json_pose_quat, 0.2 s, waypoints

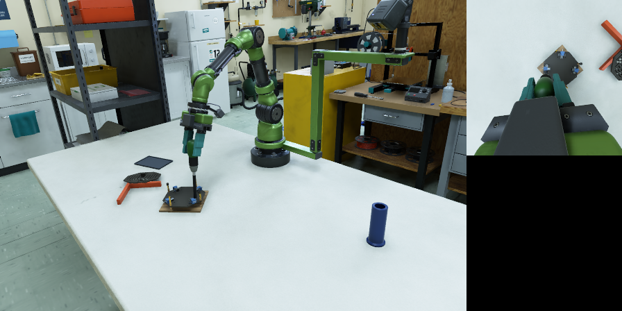R 442 96 201, 34 6 -94, 20 -98 1, 36. Camera 946 965 590, -56 -73 -38, -77 63 -6
{"arm": {"position": [0.442, 0.096, 0.201], "rotation": [0.012, -0.979, -0.102, -0.174], "gripper": 0.036}}

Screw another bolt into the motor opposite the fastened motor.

{"arm": {"position": [0.442, 0.096, 0.198], "gripper": 0.000}}
